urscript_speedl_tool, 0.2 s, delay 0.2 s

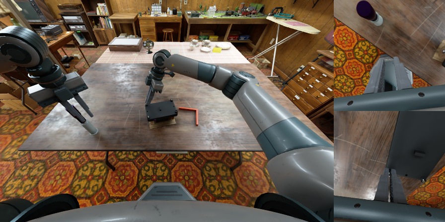R -111 470 461, -35 93 -12, 32 0 -95, 4. L -330 361 275, 0 100 0, 71 0 70, 22. Base. Head 0 50. Camera 1369, 0 77 64, 100 0 0

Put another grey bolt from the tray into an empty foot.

speedl(in_tool([0.001, 0.003, 0.001, 0.00, 0.00, 0.00]), a=5) # right
rq_move(255) # right
speedl(in_tool([0.000, 0.000, 0.000, 0.00, 0.00, 0.00]), a=5) # left
rq_move(211) # left
set_base([0.000, 0.000, 0.00])
set_head([0.00, 0.00])
